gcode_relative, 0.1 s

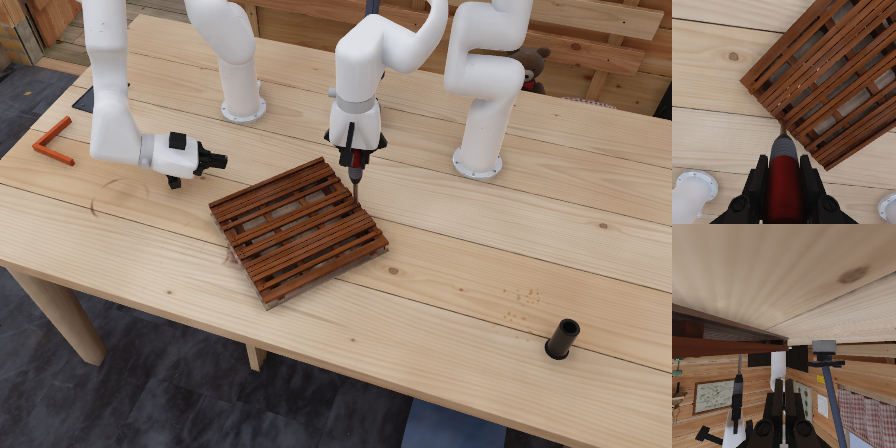R 342 -263 87, -44 81 -38, -88 -48 0, 2. L 336 83 210, -1 1 -100, 12 -99 -1, 32. Camera 1209 348 1122, -59 -21 -78, -32 95 -1

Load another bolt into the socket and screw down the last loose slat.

T1 G91 G1 X0.0 Y0.0 Z0.0 A0.0 B0.0 C0.0 S0.0
T2 G91 G1 X0.0 Y0.0 Z2.2 A0.0 B0.0 C0.0 S0.0
